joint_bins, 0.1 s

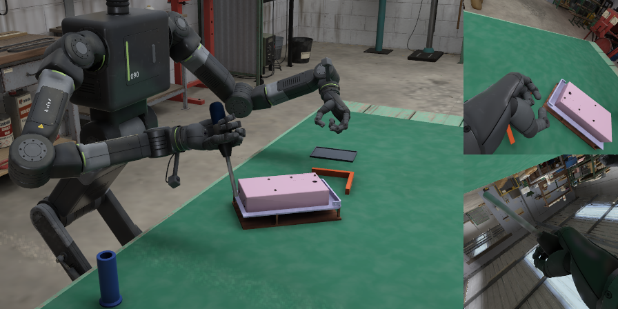R joints 31 54 -60 125 -57 -52 -12, 500 -213 294, 81 -40 42, 50 85 -16, 0, tips 16 43 123, 24 51 125, 6 49 124, -10 38 74, -23 36 72. L joints 34 24 7 77 67 -88 18, 543 255 172, -18 -81 -56, -97 7 22, 8, tips 17 -30 107, 18 -63 108, 7 -44 74, -10 -40 66, -21 -39 59. Torso joints 312. Base. Camera 1081 -1256 719, -46 81 -37, 87 49 -1

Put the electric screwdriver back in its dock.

123 147 132 132 126 133 140 0 128 128 128 128 128 128 128 128 128 128 128 128 128 128 128 128 128 128 128 128 128 128 21 128 128 128 128 128 128 128 128 128 128 128 128 128 128 128 128 128 128 128
